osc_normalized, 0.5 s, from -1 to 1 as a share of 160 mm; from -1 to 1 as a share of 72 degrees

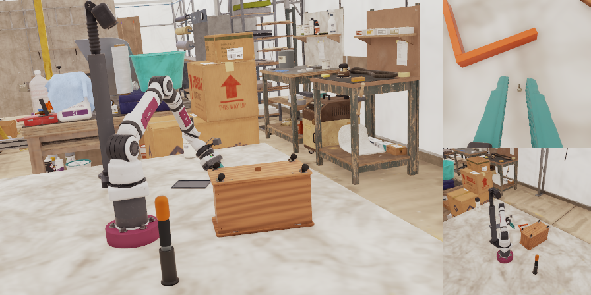R 386 233 49, 45 -47 -76, -80 -58 -11, 21. Camera -60 -1504 608, 23 95 -22, 96 -25 -8

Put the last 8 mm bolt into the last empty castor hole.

[-0.017, 0.014, -0.134, -0.284, -0.148, 0.088, 0.46]
